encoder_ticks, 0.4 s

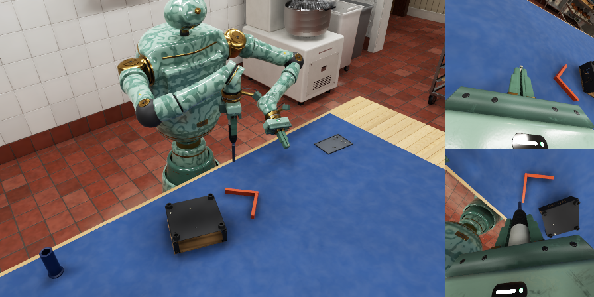R joints 96 20 -72 97 142 -138 -112, 473 -66 292, 0 0 -100, 87 -49 0, 30. L joints 56 60 -90 128 4 -65 -62, 484 197 108, 84 -22 -49, -14 -97 20, 2. Torso joints 301. Base. Camera 1365 -721 1008, -67 46 -59, 59 81 -5
3138,2278,1233,3147,3659,480,769,30,2690,2736,1029,3509,2090,1306,1348,2,301,0,0,2048

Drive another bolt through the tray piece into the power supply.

3160,2103,1230,3011,3633,484,673,0,2598,2551,1001,3469,1849,1114,1371,0,302,0,0,2048
